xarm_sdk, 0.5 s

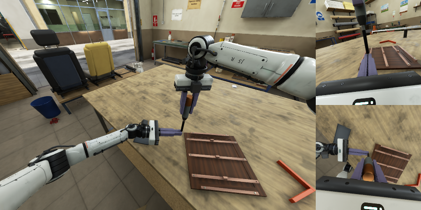R 532 -39 1020, 0 0 -100, 25 -97 0, 30. L 528 -29 860, 25 -96 -12, -97 -25 0, 2. Base. Camera 155 17 1340, 77 15 -62, 20 -98 0
right.set_servo_cartesian([532.5, -39.0, 1019.5, -179.7, -0.1, 14.5])
right.set_gripper_position(199)
left.set_servo_cartesian([528.1, -28.8, 859.9, -179.7, -83.2, -75.8])
left.set_gripper_position(11)
base.move(0.0, 0.0, 0.0)

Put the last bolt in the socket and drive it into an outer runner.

right.set_servo_cartesian([532.1, -38.8, 1019.7, -179.7, -0.1, 14.5])
right.set_gripper_position(2)
left.set_servo_cartesian([527.8, -28.5, 865.9, -179.3, -83.4, -76.5])
left.set_gripper_position(0)
